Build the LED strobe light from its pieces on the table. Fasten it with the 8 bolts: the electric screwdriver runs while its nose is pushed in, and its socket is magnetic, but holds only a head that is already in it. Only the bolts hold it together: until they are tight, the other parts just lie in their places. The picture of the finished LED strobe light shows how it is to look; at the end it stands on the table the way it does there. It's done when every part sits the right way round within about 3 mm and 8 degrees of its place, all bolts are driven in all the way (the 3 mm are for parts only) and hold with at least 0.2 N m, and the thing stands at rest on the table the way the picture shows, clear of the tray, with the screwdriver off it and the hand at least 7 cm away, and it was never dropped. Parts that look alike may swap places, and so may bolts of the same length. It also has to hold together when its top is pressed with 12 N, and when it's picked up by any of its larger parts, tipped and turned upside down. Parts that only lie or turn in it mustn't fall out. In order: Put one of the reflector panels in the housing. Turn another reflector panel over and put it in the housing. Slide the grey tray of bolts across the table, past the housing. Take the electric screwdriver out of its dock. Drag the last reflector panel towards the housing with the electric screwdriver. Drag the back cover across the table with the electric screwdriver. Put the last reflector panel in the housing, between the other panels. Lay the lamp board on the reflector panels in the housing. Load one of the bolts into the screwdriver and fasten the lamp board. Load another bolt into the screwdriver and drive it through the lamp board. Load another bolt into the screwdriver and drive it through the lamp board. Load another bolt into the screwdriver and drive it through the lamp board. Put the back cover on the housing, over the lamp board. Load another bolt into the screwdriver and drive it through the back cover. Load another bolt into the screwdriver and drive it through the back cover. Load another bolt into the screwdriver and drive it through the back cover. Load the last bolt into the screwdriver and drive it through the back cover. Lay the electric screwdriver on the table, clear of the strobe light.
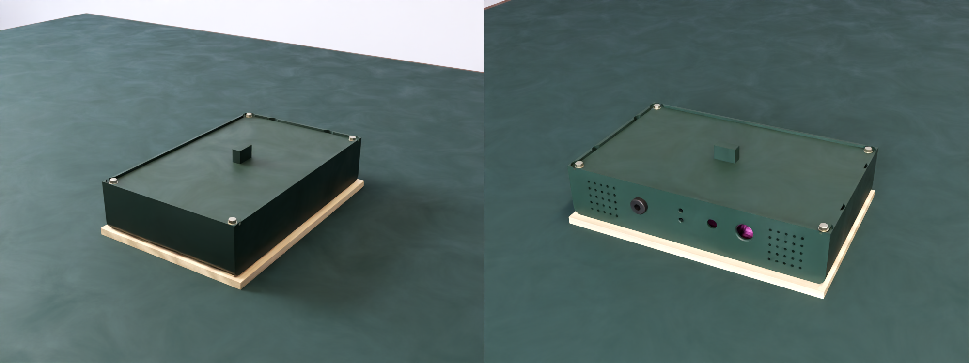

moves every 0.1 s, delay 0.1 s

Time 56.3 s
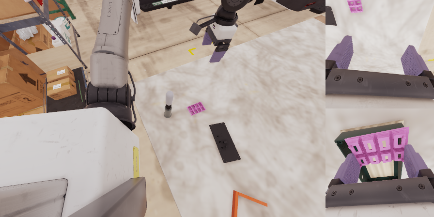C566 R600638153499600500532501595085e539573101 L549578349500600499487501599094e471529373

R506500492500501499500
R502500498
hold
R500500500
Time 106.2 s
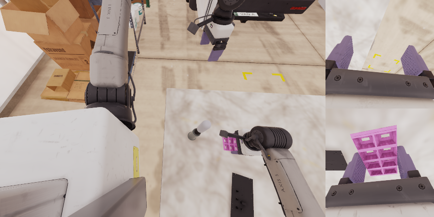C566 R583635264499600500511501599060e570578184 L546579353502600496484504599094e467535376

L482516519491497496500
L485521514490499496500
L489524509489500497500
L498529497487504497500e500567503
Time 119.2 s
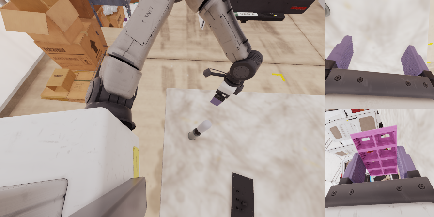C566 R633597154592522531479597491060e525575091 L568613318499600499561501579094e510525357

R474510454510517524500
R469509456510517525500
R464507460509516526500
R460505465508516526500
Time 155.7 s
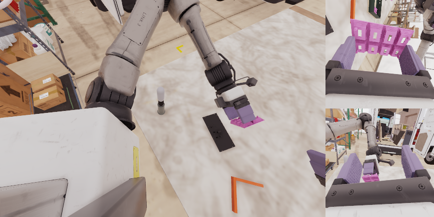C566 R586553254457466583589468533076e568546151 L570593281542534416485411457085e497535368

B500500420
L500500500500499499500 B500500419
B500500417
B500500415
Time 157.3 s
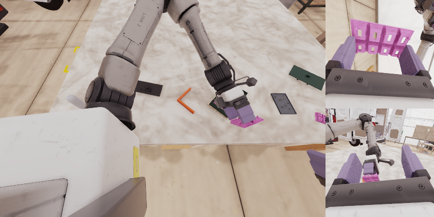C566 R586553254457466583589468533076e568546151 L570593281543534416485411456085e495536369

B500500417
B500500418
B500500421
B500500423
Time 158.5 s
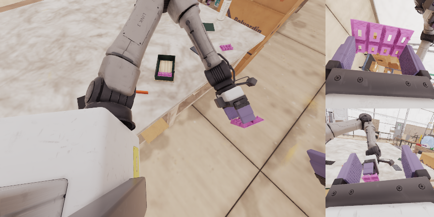C566 R586553254457466583589468533076e566546148 L570593281543534416485411457085e500536368

B500500449
B500500453
B500500456
B500500460
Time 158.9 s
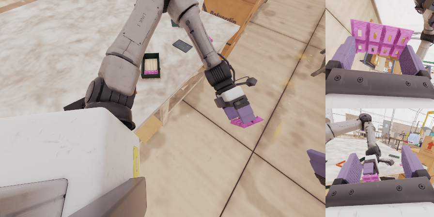C566 R586553254457466583589468533076e567546150 L570593281543534416485411457085e498536369

B500500464
B500500469
B500500473
B500500477
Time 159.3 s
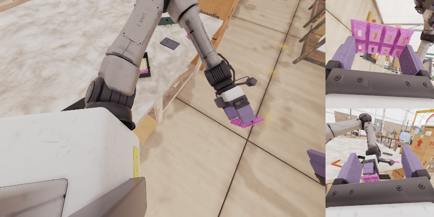C566 R586553254457466583589468533076e566546149 L570593281543534416485411457085e499536368

B500500481
B500500486
B500500490
B500500495
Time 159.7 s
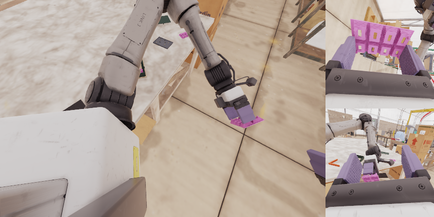C566 R586553254457466583589468533076e566546149 L570593281543534416485411457085e500536368

L500500500
hold
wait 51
L498501503500499501500
L494502508500498502500
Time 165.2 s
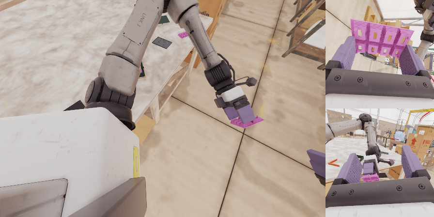C566 R586553254457466583589468533076e566546148 L570593281543534416485411457085e500536368

L487505517501495504500
L480508527502493507500
L475510534503491509500
L472511537503490510500
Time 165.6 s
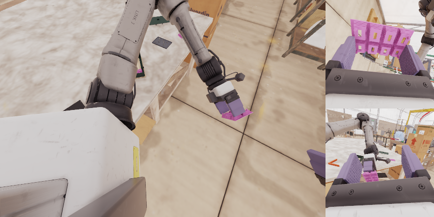C566 R586553254457466583589468533076e566546148 L563596289547539421495411454085e492535371

L471511539503489510500
L470511540503489510500e463475495
L469512540503489510500
L470513540503489510500
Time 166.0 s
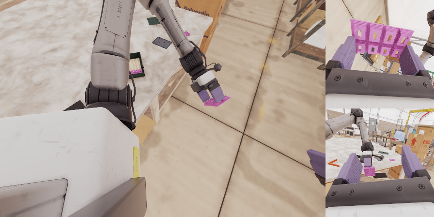C566 R586553254457466583589468533076e566546148 L551600306553549430516414452085e475527371

L470513539503489511500
L471513538503489511500
L471512539503490510500e489473483
L470511541503490510500
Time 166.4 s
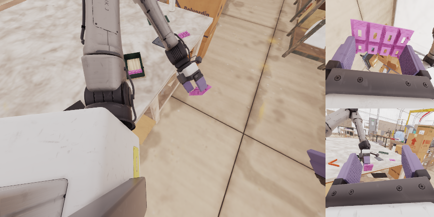C566 R586553254457466583589468533076e566546148 L538606322555559441536419453085e464517367

L469510542503489511500
L469511541503489511500
L469511541503489510500e502484486
L470511542503489510500
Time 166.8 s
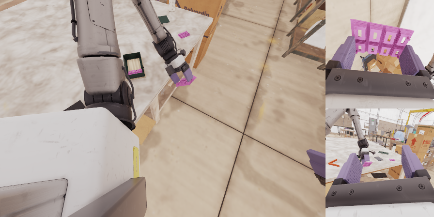C566 R586553254457466583589468533076e566546148 L525611340554569452555428458085e461508360

L469512542504489511500
L469512541504489511500
L469512541503489510500
L469511541503489510500e513499498
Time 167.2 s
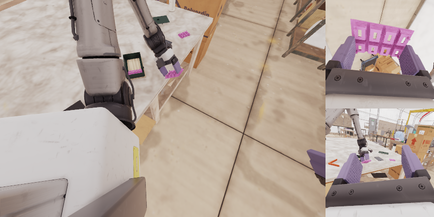C566 R586553254457466583589468533076e566546148 L512615357550579464571439465085e463504356

L469510540503490511500
L469511539503489511500
L470512539503489510500
L469512539503489510500
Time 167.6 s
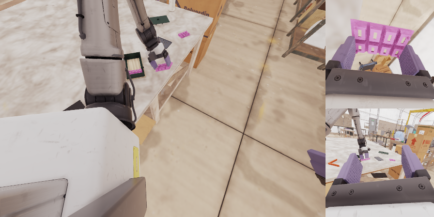C566 R586553254457466583589468533076e565546148 L498620374542587475584452476085e468504356

L469511539503489510500e514511509
L469511539503489510500
L469512539503489510500
L469511538503489510500
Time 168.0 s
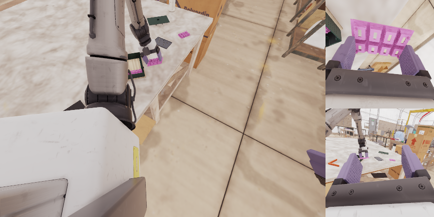C566 R586553254457466583589468533076e566546148 L485625391532593484593466489085e473509360

L469510538503489511500
L469510540503490511500
L469510540503490510500e511525514
L467510539503489510500
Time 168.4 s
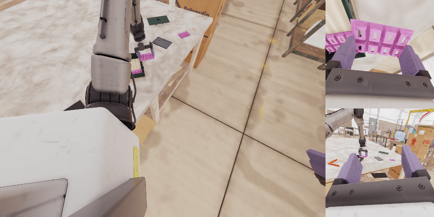C566 R586553254457466583589468533076e566546148 L472630408519598492598481503085e477517366

L467510539503489510500
L469510538503489510500
L474510533503491509500
L480509526503493507500
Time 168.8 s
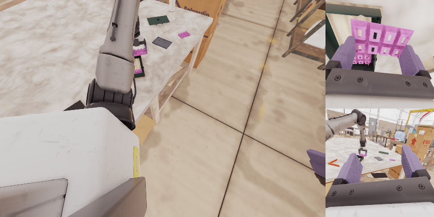C566 R586553254457466583589468533076e566546148 L457634426504600498598496520085e479532373

L488506516502496504500
L494503507501498502500
hold
hold
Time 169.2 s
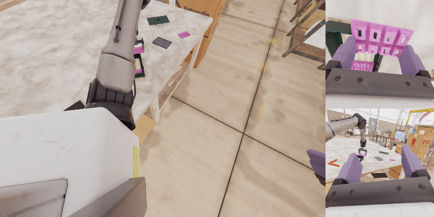C566 R586553254457466583589468533076e566546148 L453636431500600500597500524085e479536375

hold
L500500500
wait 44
L499500499
L497500495
L494500490
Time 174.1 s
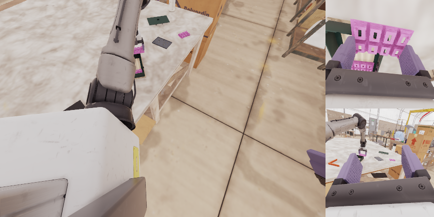C566 R586553254457466583589468533076e566546148 L453636430501600500597500524085e479536375

L487499480e499490496
L482500472
L482506473
L485514479
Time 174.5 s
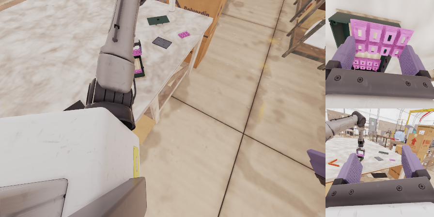C566 R586553254457466583589468533076e566546148 L448636422501600500597499524085e477532373

L491521487
L497525495
L500521499
L500514500
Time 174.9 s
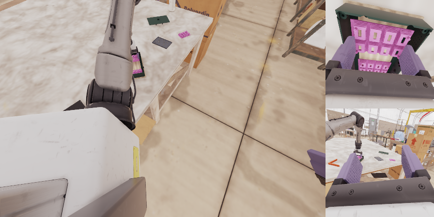C566 R586553254457466583589468533076e566546148 L444645416500600499597500524085e472535375

L501508501
L501505501
L500503501
L499502501
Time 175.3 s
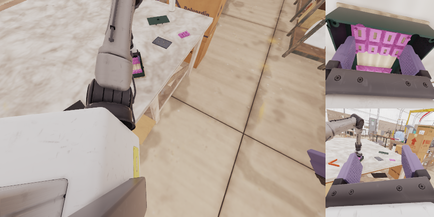C566 R586553254457466583589468533076e566546148 L444649417500600500597500524085e472537376

hold
L500502501
L500501501
L500501501
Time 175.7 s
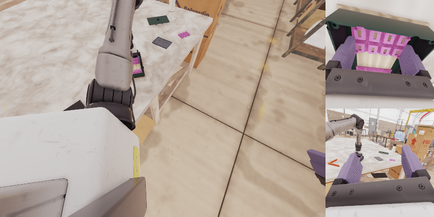C566 R586553254457466583589468533076e566546148 L444649417500600499597500524085e472538376

L500501501
L500501501
L500501501
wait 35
L500502500
hold
hold
L501502499
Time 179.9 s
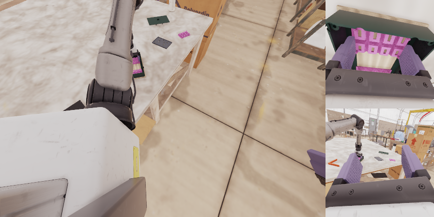C565 R586553254457466583589468533076e566546148 L444649417500600499597500524085e472538376

hold
hold
L501502500
hold
L501501501
hold
hold
L500501501
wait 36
L501502500
hold
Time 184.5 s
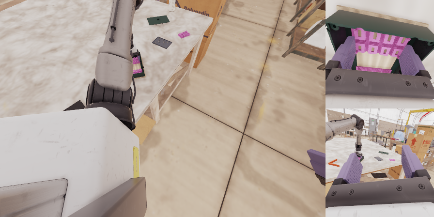C566 R586553254457466583589468533076e566546148 L444649417500600499597500524085e472538376

L502502499
hold
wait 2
L501502501
hold
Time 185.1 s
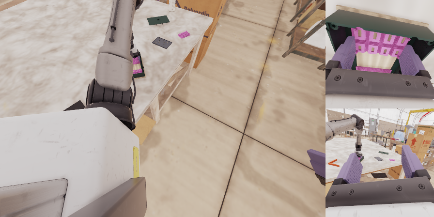C565 R586553254457466583589468533076e566546148 L444649417499600499597501523085e472538376

L501502501
L502502502
hold
hold
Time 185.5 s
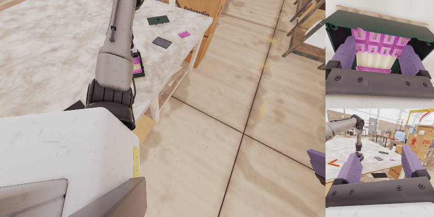C566 R586553254457466583589468533076e566546148 L444649417499600499597501524085e472538376

hold
hold
hold
hold
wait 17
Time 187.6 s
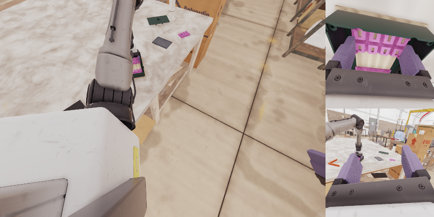C566 R586553254457466583589468533076e566546148 L445649418500600499597500524085e472538377

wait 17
L501501501500500500514
L501501501500500500505
hold
hold
hold
hold
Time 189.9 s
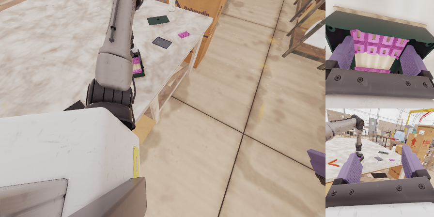C566 R586553254457466583589468533076e566546148 L445649418500600499597500524090e472538377

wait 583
R500500500500500500497
R501501498499502500507 L500497500
R502503495496506500504 L500493500
R504506490492512500500 L500486500
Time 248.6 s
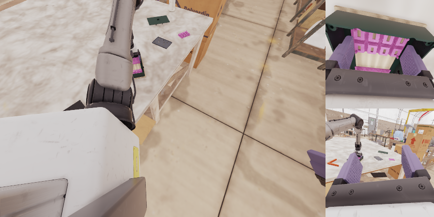C565 R586554253460468586590469530073e565545146 L445648418500600499597500524090e472537376

R505510484489518499504 L499479500
R507513478486523499500 L499470500e511481491
R508514475484526499493 L500462500
R509515474483528499500 L500456500
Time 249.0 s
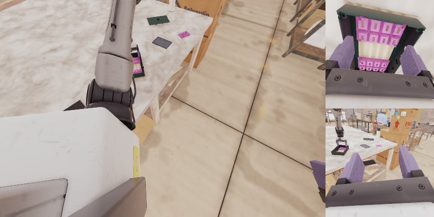C566 R589558247485483597595472510063e560542135 L445638418500600499597500523090e474532374

R509515475483528499493 L501454500
R507513480486522500500 L500462499
R503510487490514502493 L500475500500500500500e508488492
R502507490493510502500e498551483 L500484500
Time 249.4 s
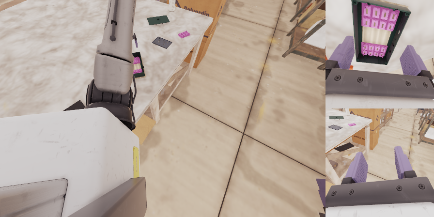C566 R592564237520505598594470482049e552546118 L445621418501600500597500524090e479521368

R504506489494509501496 L500485500
R505505488495511501500 L500485500
R504505488495511502500 L500484500
R506509482491517505500 L499481500
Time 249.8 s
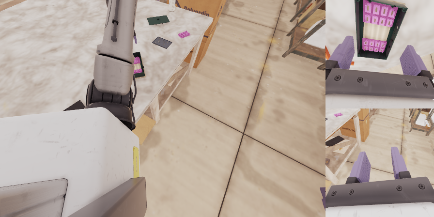C566 R593566233534514593591471471042e551565113 L445614418501600500597499524090e481518365

R506511475488524507500e495510494 L499479500
R506513471488528509500 L500486500e503494495
R507513471488528511503 L500493500
R507513471488528512500 L500497500
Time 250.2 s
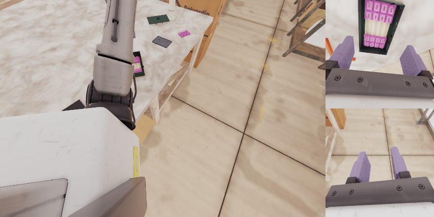C566 R595571222560534573580474446042e549571110 L445606418501600500597500524090e482515362

R506517471488528513500 L500501500
R505515470490527514500
R504515470492527515495
R504515470494528516500
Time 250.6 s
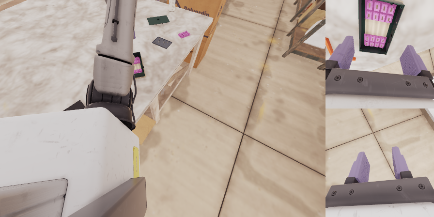C566 R598578209574556538558477422045e550567112 L445607418501600500597500524090e482514362

R503514471496528517500
R502514472498528517500e505492508
R501515472499528517500 Le501500500
R501515471500527517500e503498504
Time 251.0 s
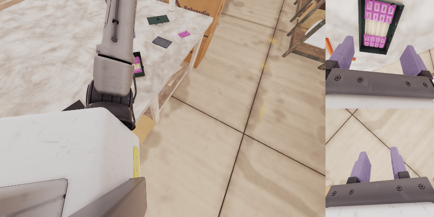C566 R599582196567574505526483405040e552563115 L445605418501600500597499524090e482513362

R501513472501527517500
R501516472503528517500
R500513472505528516500
R500513473508527514500e493496491
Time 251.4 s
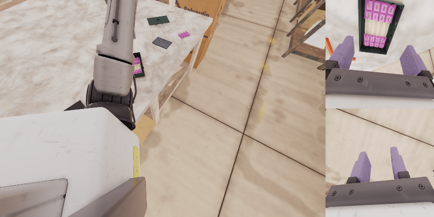C565 R600590184544589485489489401040e553565115 L445607418501600500597499524090e482514362

R500513476509525512500
R500508485506516507500
R500504495502506503500
hold
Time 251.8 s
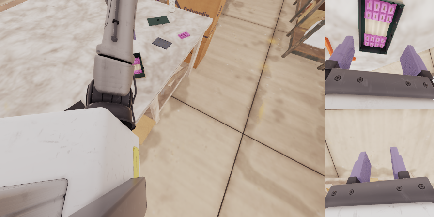C566 R599596175526595484462495408040e550567112 L445608418501600499597499524090e482515363

hold
hold
hold
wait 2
R500501499501502501500
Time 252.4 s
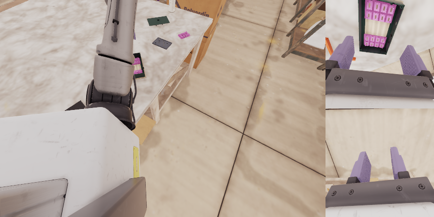C566 R599596175526595484462495408040e550567112 L445608418501600500597499524090e482515363

R500505490505511505500
R500509480510522508500
R500510475512527510500
R500510477512526511500
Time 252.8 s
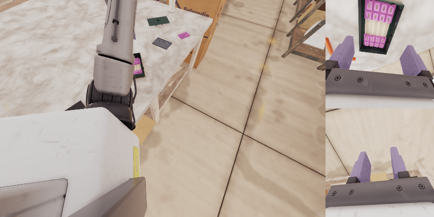C566 R599599168512599490439500421040e547569108 L445608418501600499597499524090e482515363

R500509482510522509500
R500507486508516506500
R501503492505509504500
R501501496502504502500
